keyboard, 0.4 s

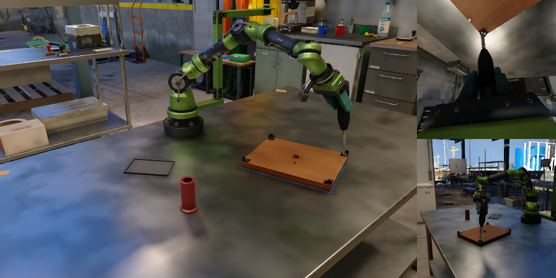R 417 335 1004, 60 77 20, -48 15 86, 38. Camera 534, -1 40 91, 100 2 0

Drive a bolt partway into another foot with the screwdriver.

> f4 s1 x10
